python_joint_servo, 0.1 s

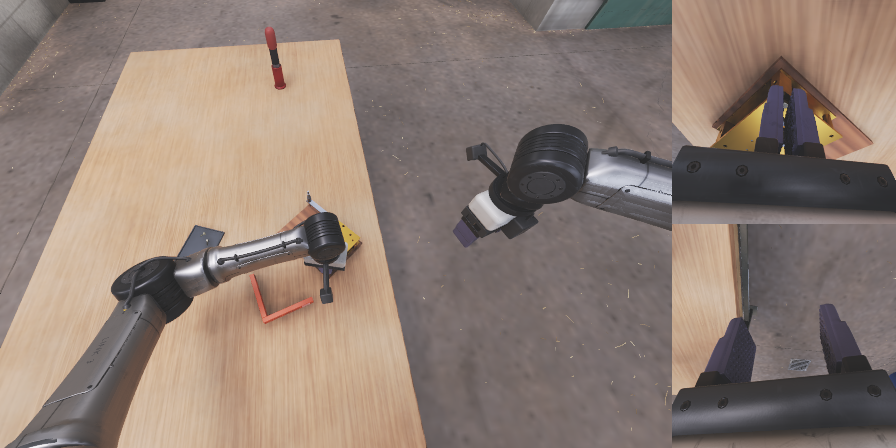R joints 103 55 -103 119 96 -84 -145, 451 -251 276, 0 0 -100, 46 -89 0, 60. L joints 52 21 -75 101 56 -96 68, 447 33 59, 0 0 -100, 11 99 0, 6. Torso joints 332. Base. Head 2 62. Camera 225 2 703, 47 2 -88, 3 -100 0
right.servo_j([1.799, 0.964, -1.801, 2.076, 1.668, -1.473, -2.526])
right.gripper.move(0.060)
left.servo_j([0.912, 0.363, -1.312, 1.767, 0.969, -1.672, 1.179])
left.gripper.move(0.006)
torso.move(0.332)
base.move(0.000, 0.000, 0.000)
head.move(0.035, 1.083)

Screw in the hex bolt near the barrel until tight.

right.servo_j([1.797, 0.963, -1.802, 2.077, 1.665, -1.470, -2.525])
left.servo_j([0.983, 0.384, -1.409, 1.771, 1.026, -1.600, 0.699])
torso.move(0.334)
head.move(0.032, 1.082)
